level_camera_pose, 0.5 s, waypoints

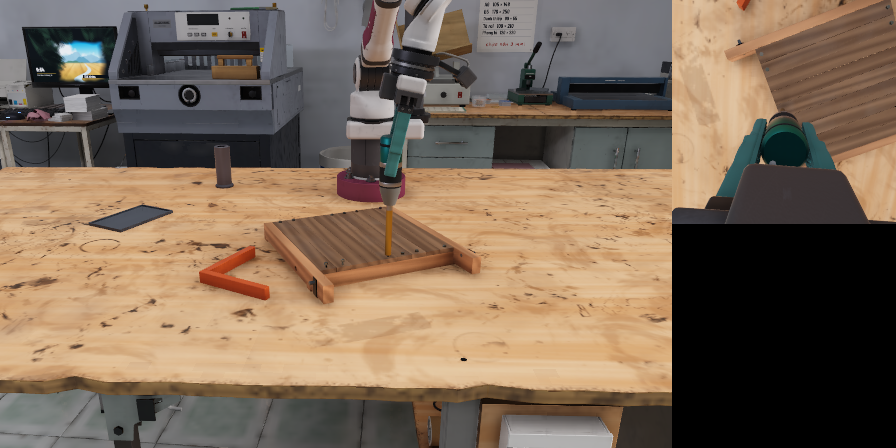R 84 198 852, -20 98 1, 4 0 100, 35. Camera 384, 0 33 94, 100 1 0
R521550463480598501504500600035

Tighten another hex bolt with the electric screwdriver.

R521551463480598500504501600025
